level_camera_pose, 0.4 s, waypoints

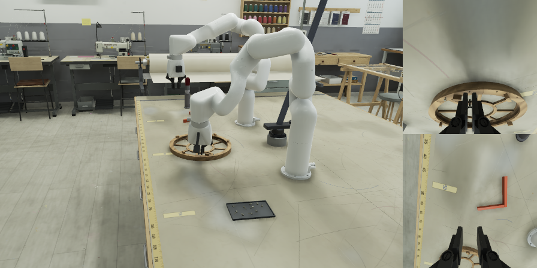R -141 414 1905, 0 100 0, 89 0 45, 24. L 8 576 1333, 4 94 34, -99 -2 15, 6. Camera 645, 1 35 93, 100 -2 0
R465604726500600500589500545024 L502644583504594534401498515006

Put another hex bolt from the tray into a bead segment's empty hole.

R464604727500600500589500545024 L502647584504594535401498515000
